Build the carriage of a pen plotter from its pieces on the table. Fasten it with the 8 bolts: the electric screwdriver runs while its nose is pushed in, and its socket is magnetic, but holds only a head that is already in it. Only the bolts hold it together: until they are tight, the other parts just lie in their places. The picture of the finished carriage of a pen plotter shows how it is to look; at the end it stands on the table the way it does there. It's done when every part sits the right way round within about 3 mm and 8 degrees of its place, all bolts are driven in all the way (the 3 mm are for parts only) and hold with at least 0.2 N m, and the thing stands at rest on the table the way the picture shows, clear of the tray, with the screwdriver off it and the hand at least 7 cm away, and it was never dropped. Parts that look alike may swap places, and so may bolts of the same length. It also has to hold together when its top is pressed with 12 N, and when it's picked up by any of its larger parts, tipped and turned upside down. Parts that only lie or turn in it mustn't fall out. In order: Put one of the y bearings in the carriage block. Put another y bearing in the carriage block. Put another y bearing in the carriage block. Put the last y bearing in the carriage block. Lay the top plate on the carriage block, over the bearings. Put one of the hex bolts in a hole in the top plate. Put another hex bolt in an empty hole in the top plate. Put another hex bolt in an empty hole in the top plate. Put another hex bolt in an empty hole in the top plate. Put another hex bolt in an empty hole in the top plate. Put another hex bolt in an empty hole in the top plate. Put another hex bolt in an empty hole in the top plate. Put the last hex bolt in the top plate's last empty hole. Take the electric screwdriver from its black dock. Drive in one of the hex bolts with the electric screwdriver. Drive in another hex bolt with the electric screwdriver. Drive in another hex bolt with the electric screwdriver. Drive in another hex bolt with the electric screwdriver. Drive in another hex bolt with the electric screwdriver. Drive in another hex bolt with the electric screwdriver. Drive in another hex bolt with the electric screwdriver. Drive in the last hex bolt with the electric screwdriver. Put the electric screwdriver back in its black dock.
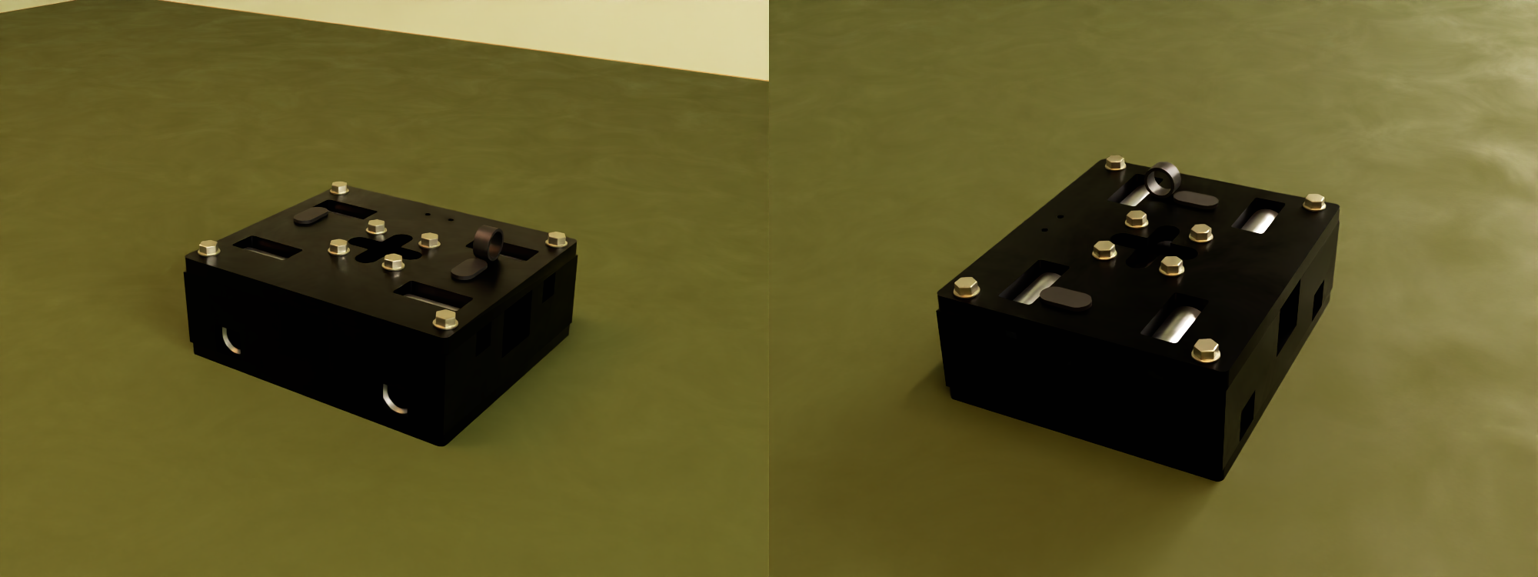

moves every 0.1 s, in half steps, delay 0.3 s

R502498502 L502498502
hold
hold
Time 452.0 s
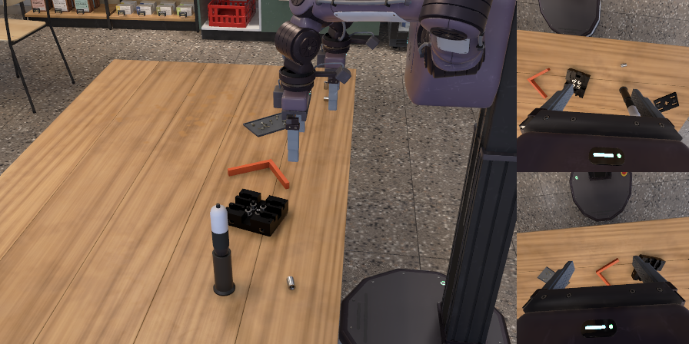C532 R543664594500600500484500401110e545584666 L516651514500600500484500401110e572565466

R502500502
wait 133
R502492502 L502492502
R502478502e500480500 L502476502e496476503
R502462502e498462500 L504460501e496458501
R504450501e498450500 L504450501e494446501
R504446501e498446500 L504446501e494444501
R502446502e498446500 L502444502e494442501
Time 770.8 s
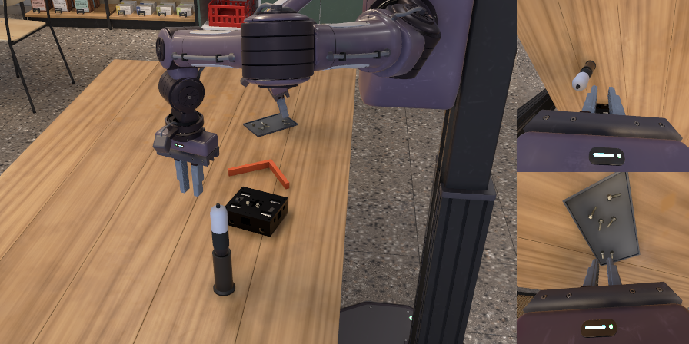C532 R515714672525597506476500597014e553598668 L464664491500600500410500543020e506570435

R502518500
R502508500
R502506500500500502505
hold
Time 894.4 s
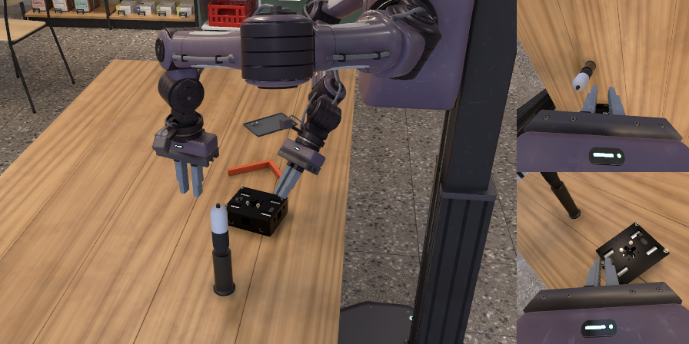C532 R508702542451574454443513581008e539627649 L464664491500600500410500543020e506570436

hold
R502498502500500500500
hold
hold
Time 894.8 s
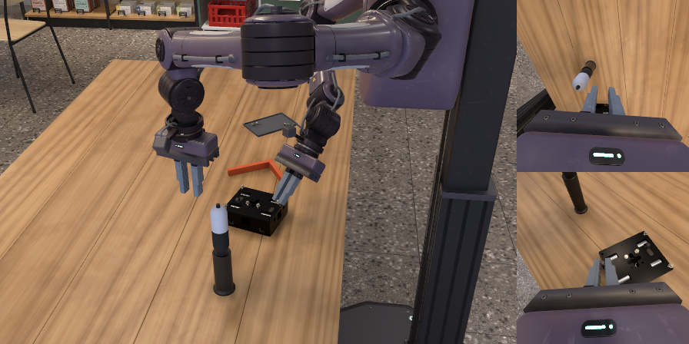C532 R507704538450573453431500573008e536628647 L464664491500600500410500543020e506570435

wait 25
R502500500
R495500493
R487500484
R482508479
R480514477
R485514483
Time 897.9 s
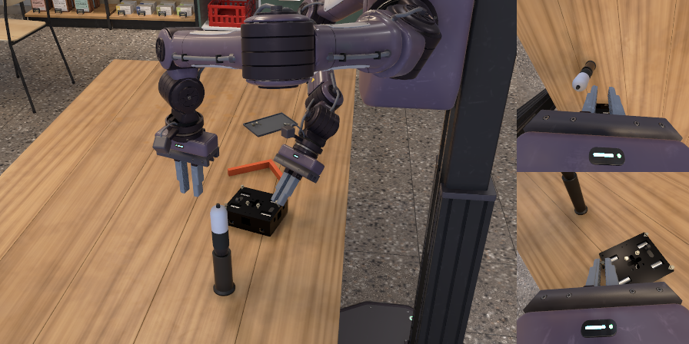C532 R506704537450573453431500573008e536628646 L464664491500600500410500543020e506570435

R490510488
R497508494
R502508500
R503506504
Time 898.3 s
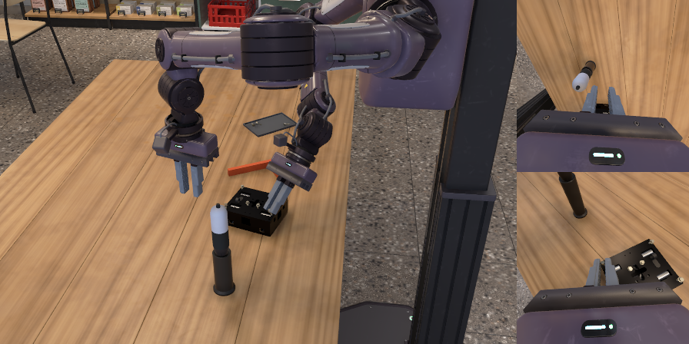C532 R502707533450573453431500573008e533630642 L464664490500600500410500543020e506570436

R502504502
hold
R500502500
R500502498
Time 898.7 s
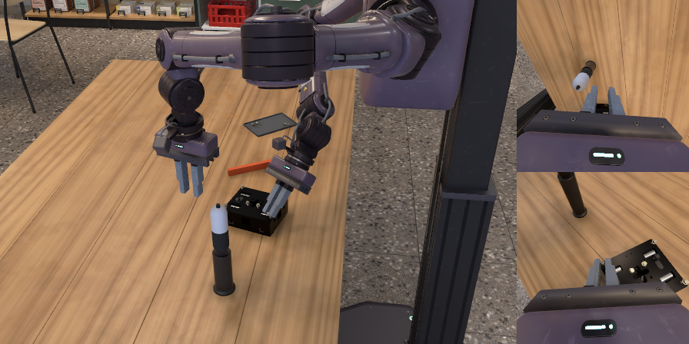C532 R501709532450573453431500573008e533631640 L464664491500600500410500543020e506570435

R497502496
R499502496495500505500
R502502498490500510500
R502498498483498517500
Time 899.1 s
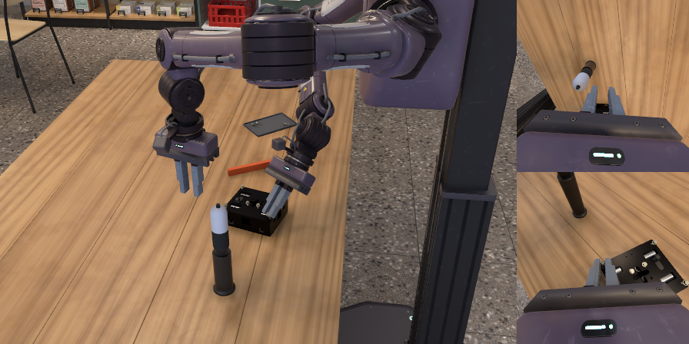C532 R501709532450573453431500573008e533631640 L464664491500600500410500543020e506570435

R502498500480498522500
R502498500478500524500
R504498501478500522500
R504498501479500520500e528528497
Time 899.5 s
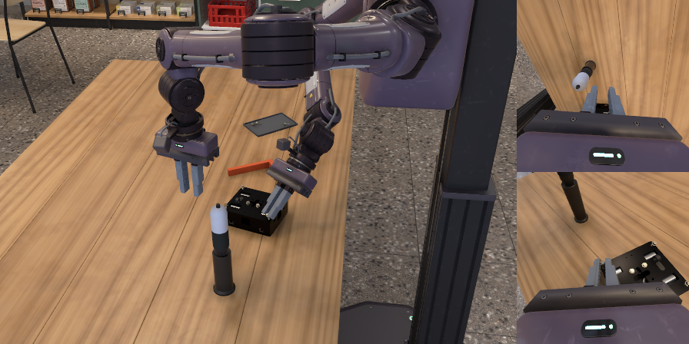C532 R500709532444564447431500572008e534632640 L464664491500600500410500543020e506570436

R505498503485500517500
hold
R502500502
R502502502
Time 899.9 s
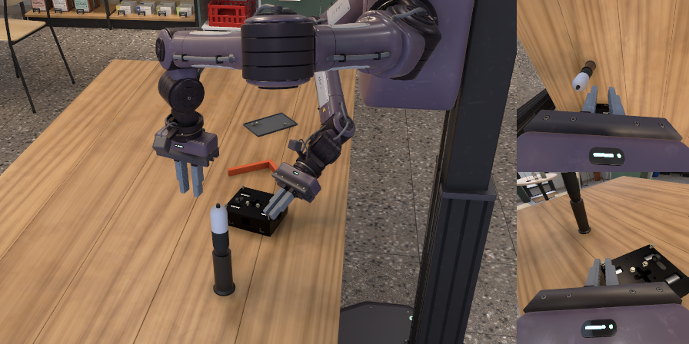C532 R501710532436545438431500572008e539637639 L464664491500600500410500543020e506570436

hold
R502500502498500500500
hold
hold
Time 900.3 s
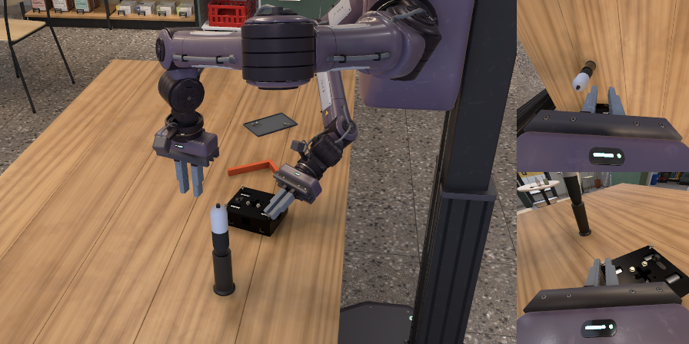C532 R501710532434543438431500572008e540639639 L464664490500600500410500543020e506570435

hold
hold
hold
hold
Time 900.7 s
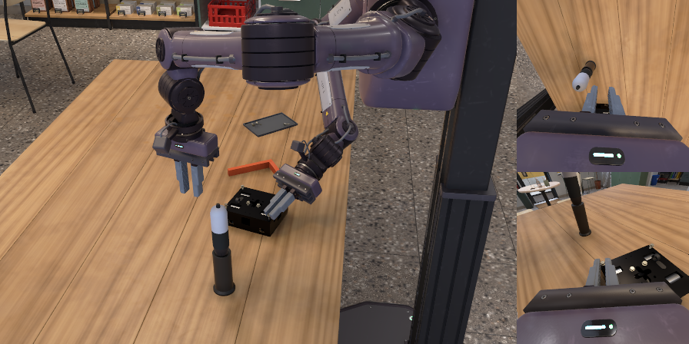C532 R501710533434542437431500572008e540639639 L464664491500600500410500543020e506570435

hold
R502500502500500500514
R502502502500500500506
hold
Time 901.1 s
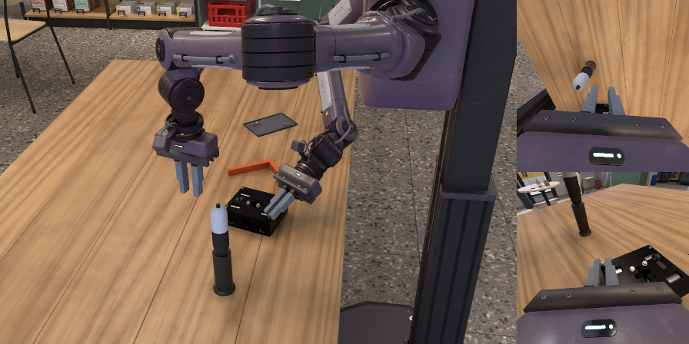C532 R501710533434542437431500572008e540639639 L464664491500600500410500543020e506570435

hold
hold
hold
hold
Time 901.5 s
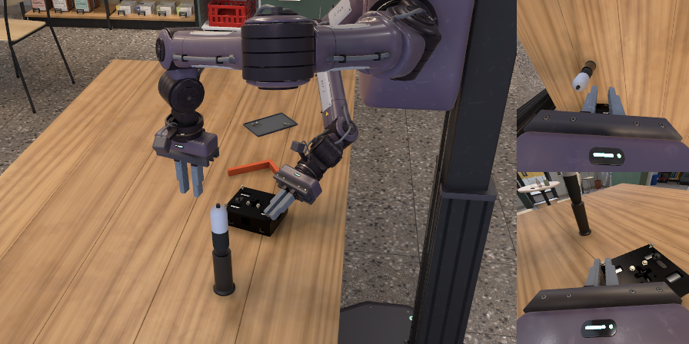C532 R501710533434542437431500572012e540639639 L464664491500600500410500543020e506570435

hold
hold
hold
hold
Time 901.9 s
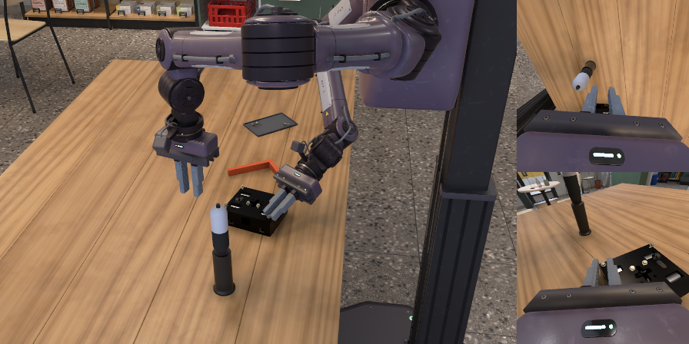C532 R501710533435542437431500572014e540639639 L464664491500600500410500543020e506570435

hold
hold
hold
hold
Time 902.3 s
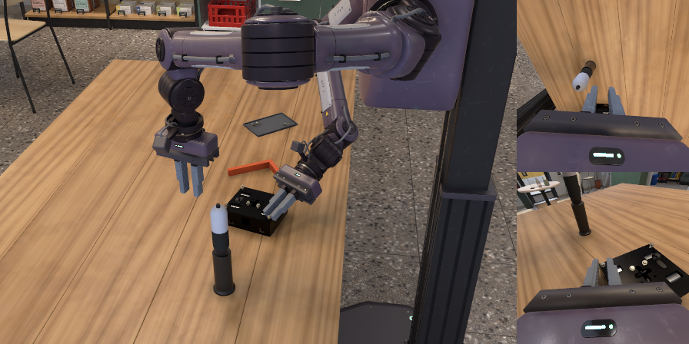C532 R501710533434542437431500572014e540639639 L464664491500600500410500543020e506570435

R502498500
hold
hold
hold
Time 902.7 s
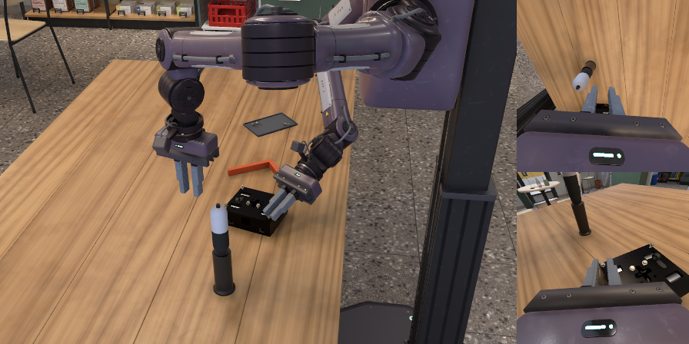C532 R501710533434542437431500572014e540639639 L464664491500600500410500543020e506570435

hold
hold
hold
hold
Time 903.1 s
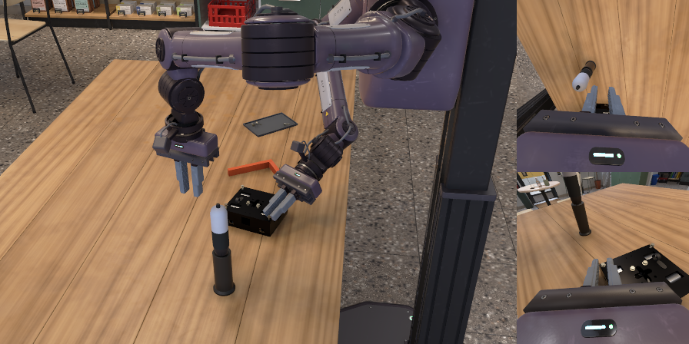C532 R501710532434542437431500572014e540639639 L464664491500600500410500543020e506570435

hold
hold
hold
hold
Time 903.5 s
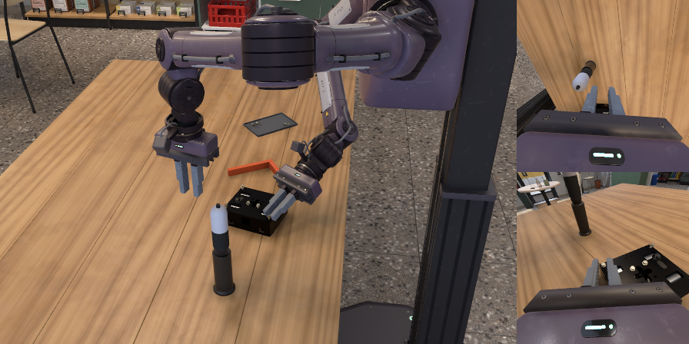C532 R501710532434542437431500572014e540639639 L464664491500600500410500543020e506570435

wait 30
R502496502
R505492503
R507484507
R512476512
R516468521501502494500
R514460530503504483500
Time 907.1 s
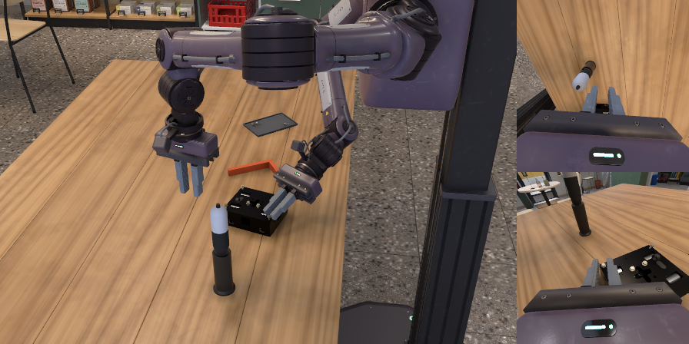C532 R501709533435542437431500572014e540639639 L464664491500600500410500543020e506570435

R508462541505506471500
R500466553507510460500
R493474562512512453500
R490482569516514452500
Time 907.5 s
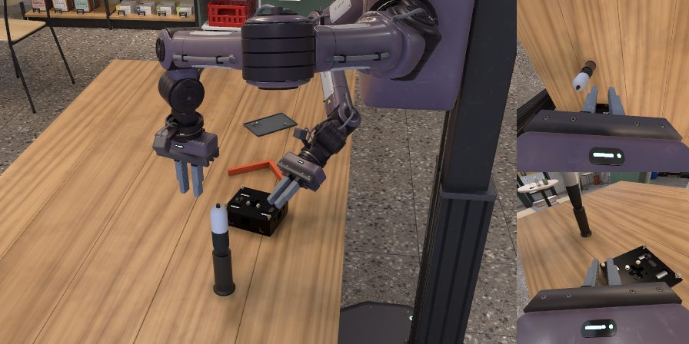C532 R504703537436547439432504573014e541634646 L464664491500600500410500543020e506570435

R488488579516516454500e494422536
R487494586516518456500
R486498590517520458500
R489502594517522462500
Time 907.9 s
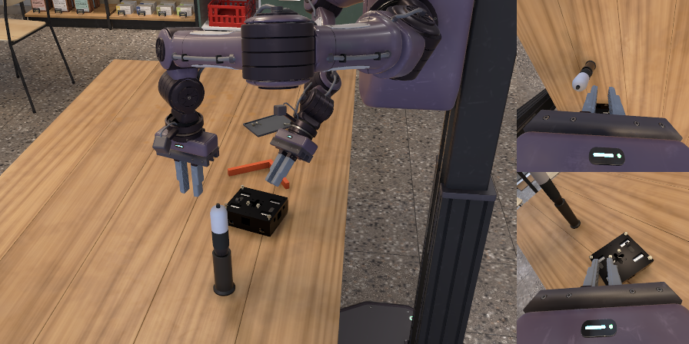C532 R503697550451570449443518580014e542617658 L464664491500600500410500543020e506570435

R491504595516522465500
R491504595514522467500
R489502596513522469500e501470506
R489502596511520472500
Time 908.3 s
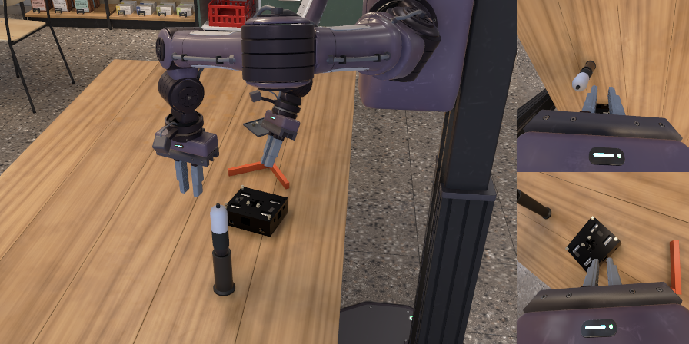C532 R500696569468588464462523589014e542605663 L464664491500600500410500543020e507570435

R491504595510520476500
R494506597508520478500
R494506599509520480500
R494506599507520480500
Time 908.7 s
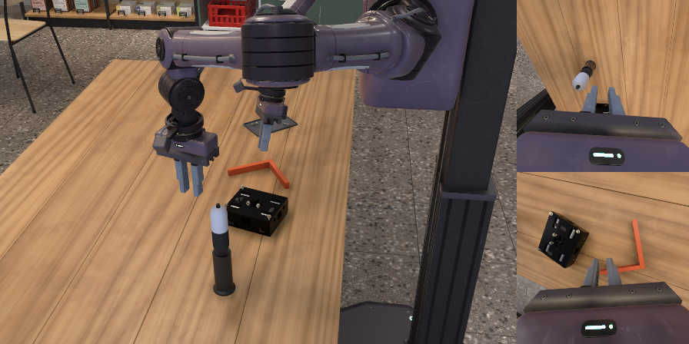C532 R498696587483595475480522595014e545599665 L464664491500600500410500543020e506570435

R494508597505518483500e505488503
R496508596505518485500
R497508594505518485500
R497510592505518485500
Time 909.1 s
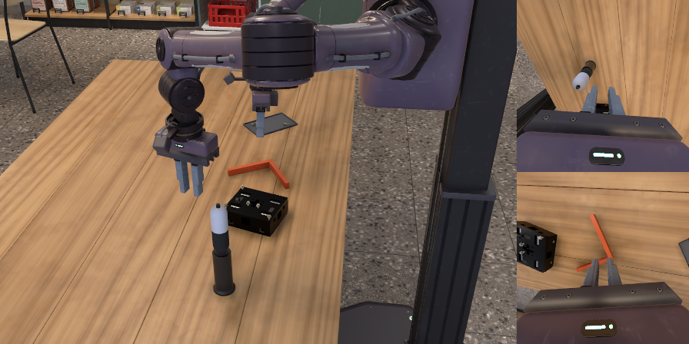C532 R496698612497598482500518598014e549596667 L464664491500600500410500543020e507570435

R495512593504518487500
R497516594504518487500e478498492
R497518594504518487500
R497518594504518487500
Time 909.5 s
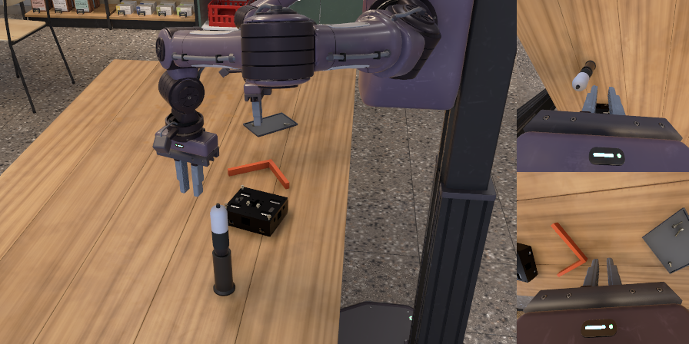C532 R494700633506599485516513598014e550595668 L464664491500600500410500543020e506570435

R501522591504518487500
R500524586506518489500
R501526573506516489500
R501526559506516491500
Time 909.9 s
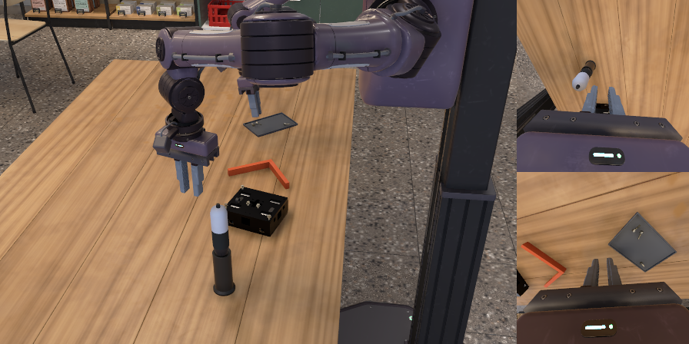C532 R493704654515598486531509595014e546596666 L464664491500600500410500543020e506570435

R499522539505514493500
R502516520504510497500
R501508508504504499500
hold
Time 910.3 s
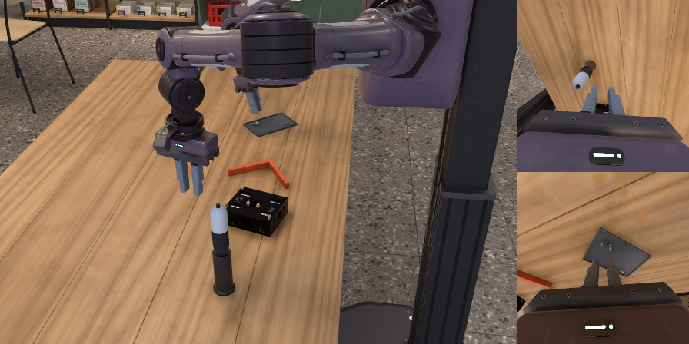C532 R493710671521597486544503590014e537601660 L464664491500600500410500543020e506570435

hold
R504498499
hold
hold
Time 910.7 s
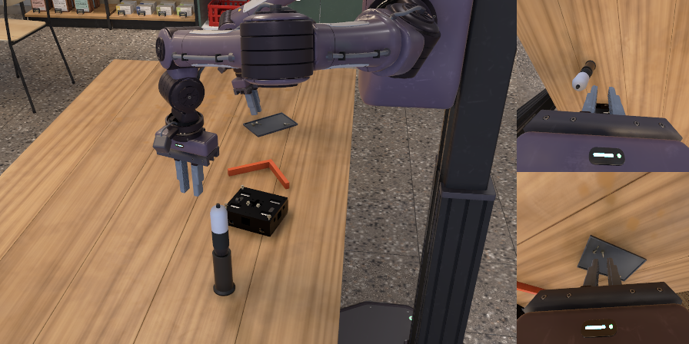C532 R492713674523597487547501588014e534604657 L464664491500600500410500543020e506570435

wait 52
R500502500503500504500
R492506503506500511503
R485516509510500521500
R478526514516500530500
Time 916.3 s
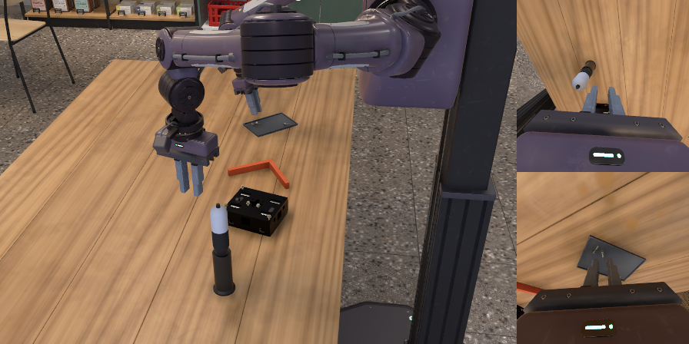C532 R492713674522597488547500588014e534604657 L464664491500600500410500543020e506570435

R478530512515498528500
R485526507510498519495
R492518501504500509500
R496510499
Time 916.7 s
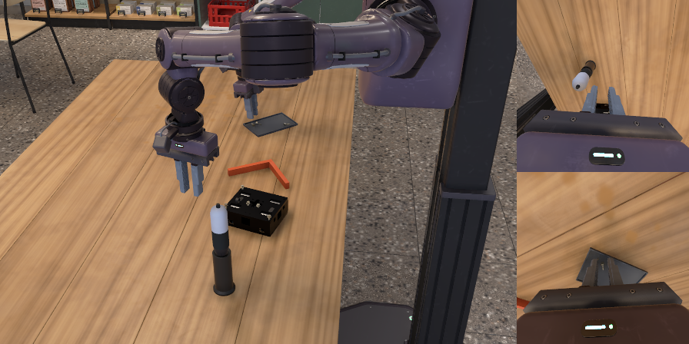C532 R488718677506600497547500588017e541603662 L464664491500600500410500543020e506570435

R500504498500500502505
R504498497
R507498495500500500500
R511498494
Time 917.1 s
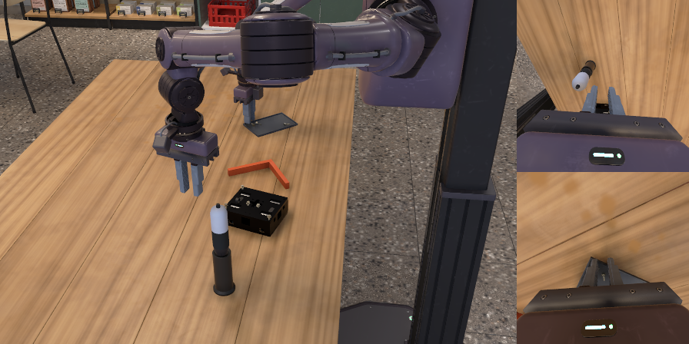C532 R486722677500600499547500588017e543605663 L464664491500600500410500543020e506570435

R513498494
R513498494
R513498492
R510500490
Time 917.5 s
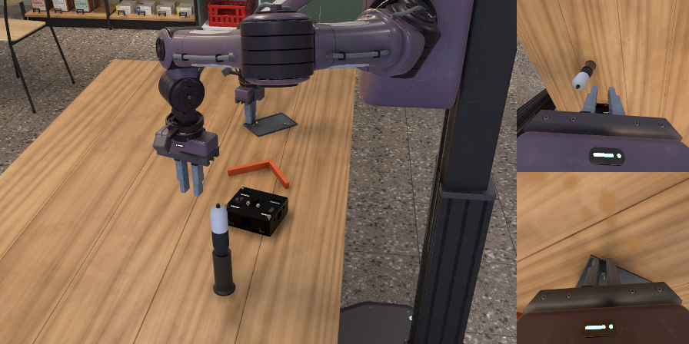C532 R488722676500600500547500588012e544604663 L464664491500600500410500543020e506570435

R511500492
R513500494
R513500494
R513500492
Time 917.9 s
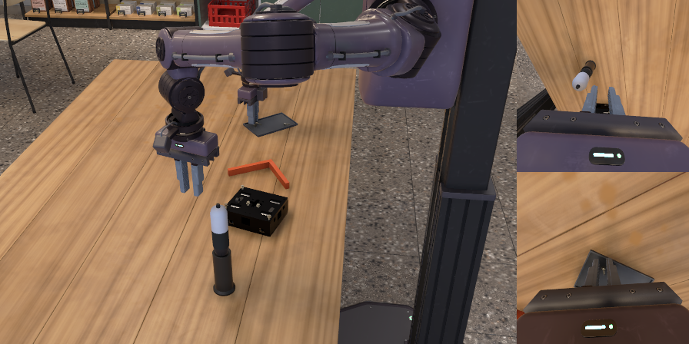C532 R489722675500600500547501588012e546604665 L464664491500600500410500543020e506570435

R511500494
R508502497
R506502499
R504500499500500500488
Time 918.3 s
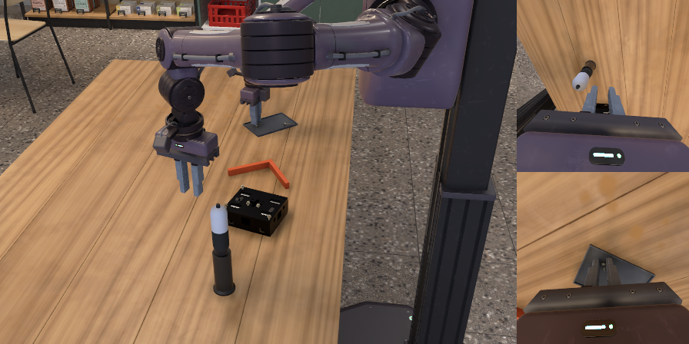C532 R492722674500600499547501588012e548603666 L464664491500600500410500543020e506570435

hold
hold
hold
hold
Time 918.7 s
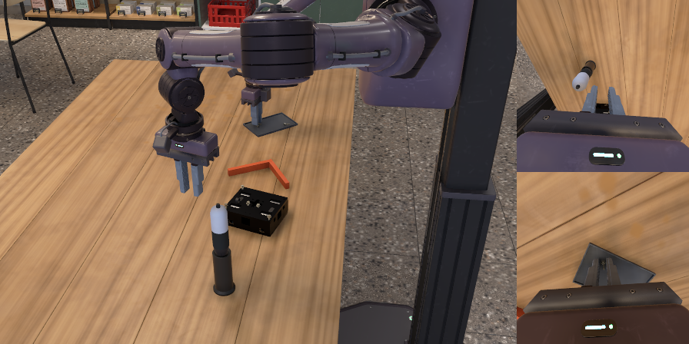C532 R492722674500600499547501588012e549603666 L464664491500600500410500543020e506570435

hold
hold
hold
hold
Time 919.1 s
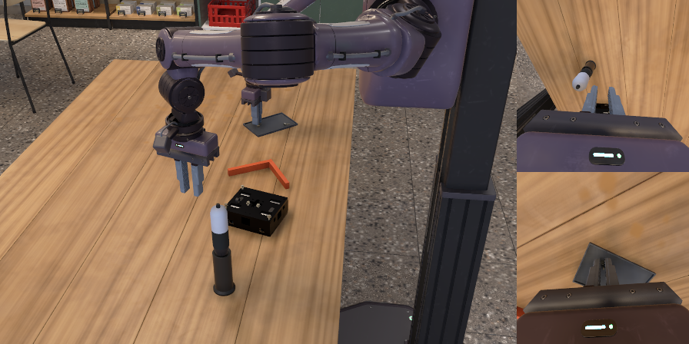C532 R492722673500600499547501588008e549603666 L464664491500600500410500543020e506570435

hold
hold
hold
hold
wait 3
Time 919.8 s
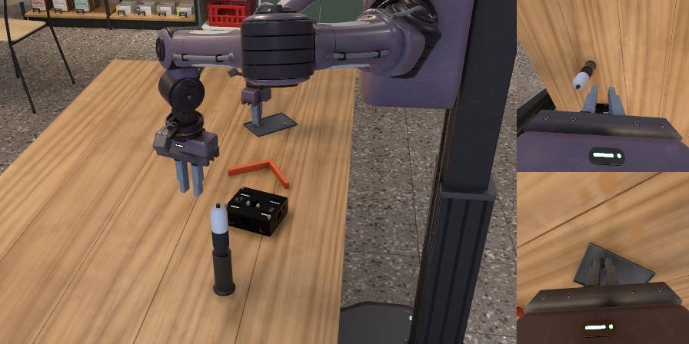C532 R492722673500600499547501588008e549603666 L464664491500600500410500543020e506570435

R502496500
R502492502
R505488503
R509490502
R511494502
R511500502
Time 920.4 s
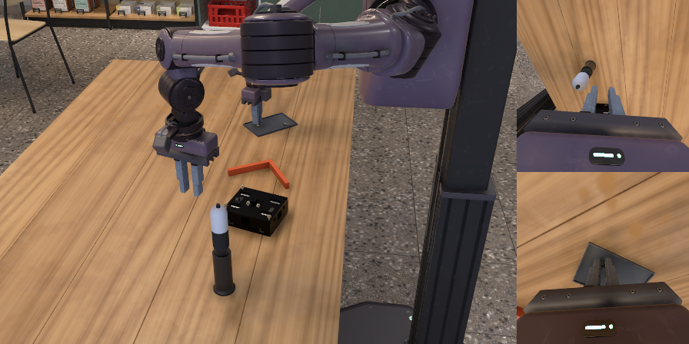C532 R492721674500600499547501588008e549603666 L464664491500600500410500543020e506570435

R509506502
R506510501
R502508500
hold
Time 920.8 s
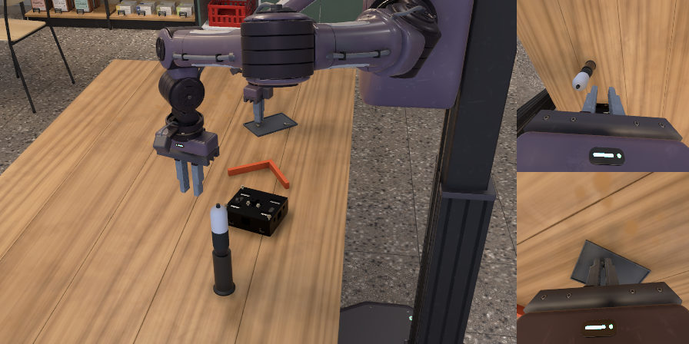C532 R494720675500600499547501588008e551602667 L464664491500600500410500543020e506570435

hold
hold
hold
hold
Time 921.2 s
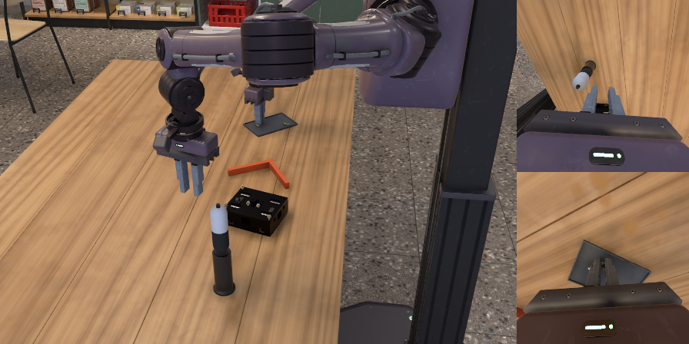C532 R495722675500600499547501588008e551603667 L464664491500600500410500543020e506570435

hold
hold
R504502499500500500515
R504502499500500500506
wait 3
R502500498
hold
R502494498500500498500
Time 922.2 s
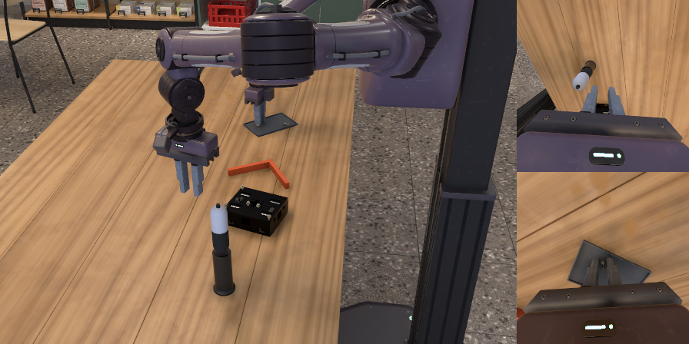C532 R495722675500600499547501588014e551603667 L464664491500600500410500543020e506570435

R502488498499500496500e485492497
R502476500494500487500
R502460500487500474500
R502458498484500470500
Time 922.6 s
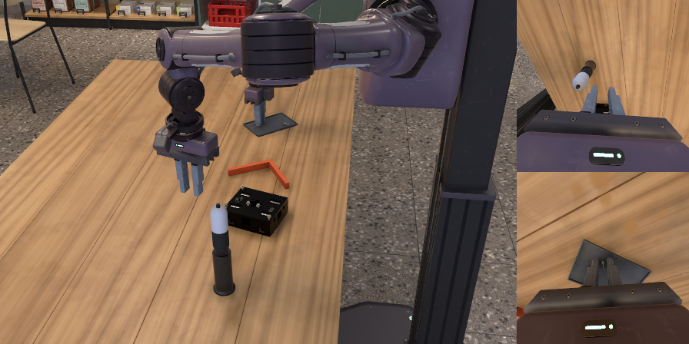C532 R495721675501600499547501588014e551603667 L464664491500600500410500543020e506570435

R499466496487500476500
R500478498493500485500
hold
R506498497500500498500
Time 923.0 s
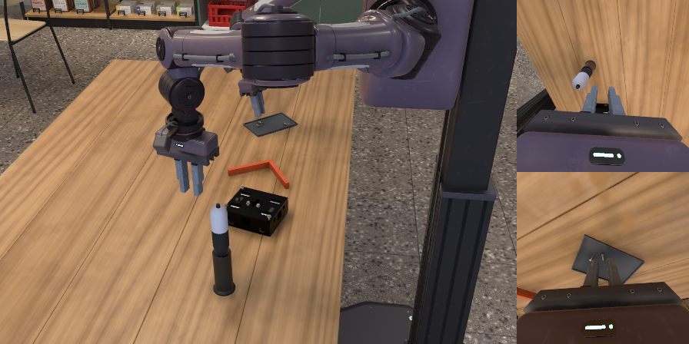C532 R495714675518598490547501588014e541602663 L464664491500600500410500543020e507570435

R506498497
hold
hold
hold
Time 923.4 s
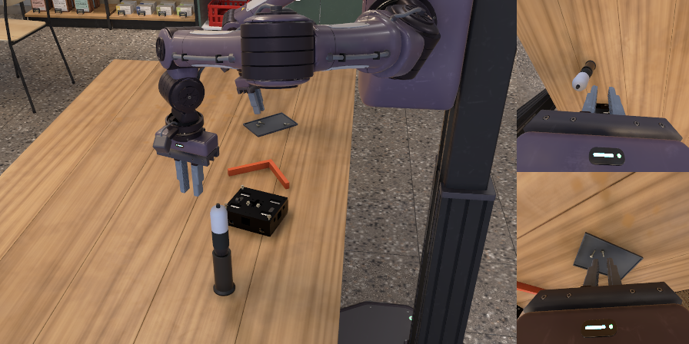C532 R495713675523597488547500588014e536602659 L464664491500600500410500543020e507570435

hold
hold
hold
hold
hold
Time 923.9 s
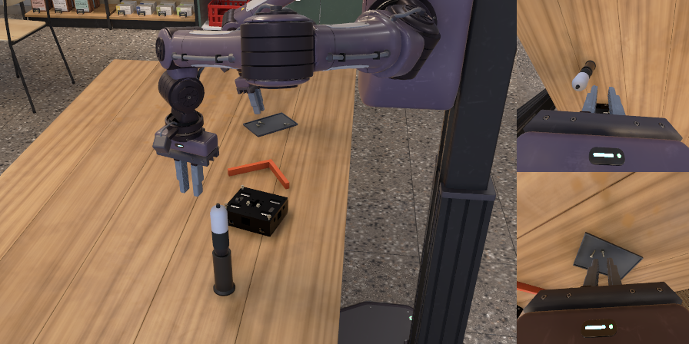C532 R495713675523597488547500588014e536602659 L464664491500600500410500543020e507570435

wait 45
R502500498
R506508497500498500500
R511520496500496500503
R513530495
R511536494500496500500
R507528493
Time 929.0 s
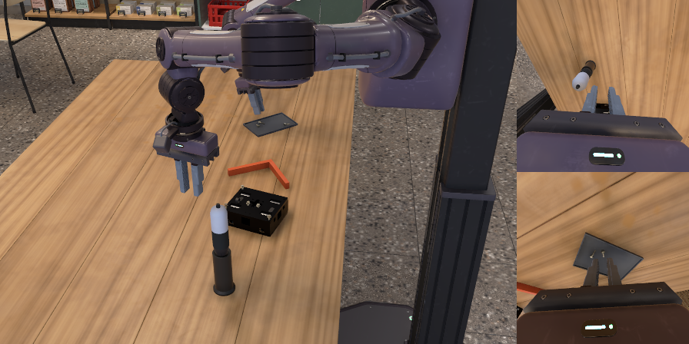C532 R495714675523597488546500589014e535603659 L464664491500600500410500543020e507570435

R503516495500500500503
R502504500500500502495
R502500500
R498500500
